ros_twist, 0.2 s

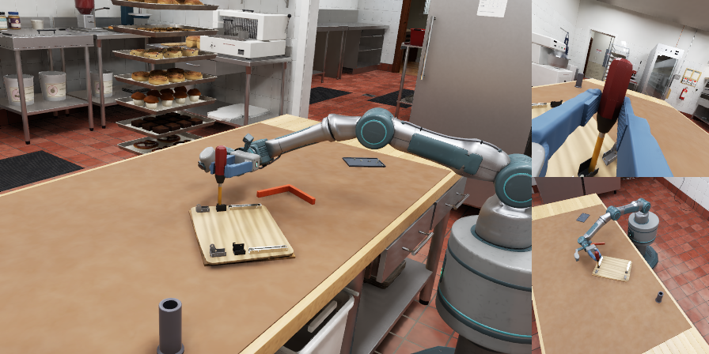R 726 461 141, -12 99 7, 99 12 0, 30. Base. Camera -102 1410 609, 53 -77 -36, -81 -59 7

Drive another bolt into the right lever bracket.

twist: {linear: {x: 0.002, y: -0.003, z: -0.001}, angular: {x: 0.00, y: 0.00, z: 0.00}}
gripper: {position: 0.000}
cmd_vel: {linear: {x: 0.000, y: 0.000}, angular: {z: 0.00}}
